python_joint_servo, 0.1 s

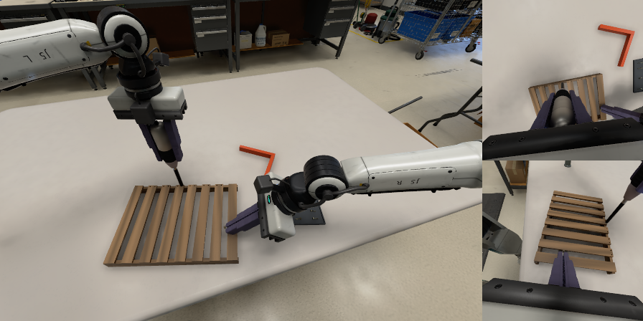R joints 86 38 -110 119 -96 34 -14, 345 28 47, -2 63 -78, 100 5 1, 2. L joints 98 39 -92 95 -81 93 55, 476 186 165, -4 -1 -100, 0 -100 1, 36. Torso joints 307. Base. Head 1 48. Camera 147 1 514, 67 2 -74, 2 -100 0
right.servo_j([1.494, 0.655, -1.920, 2.081, -1.679, 0.587, -0.237])
right.gripper.move(0.002)
left.servo_j([1.718, 0.689, -1.610, 1.650, -1.418, 1.631, 0.960])
left.gripper.move(0.036)
torso.move(0.307)
base.move(0.000, 0.000, 0.000)
head.move(0.023, 0.838)

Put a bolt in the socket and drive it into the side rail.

right.servo_j([1.486, 0.643, -1.930, 2.067, -1.687, 0.595, -0.230])
right.gripper.move(0.000)
left.servo_j([1.714, 0.685, -1.615, 1.643, -1.420, 1.632, 0.956])
left.gripper.move(0.026)
torso.move(0.306)
base.move(0.000, 0.000, 0.001)
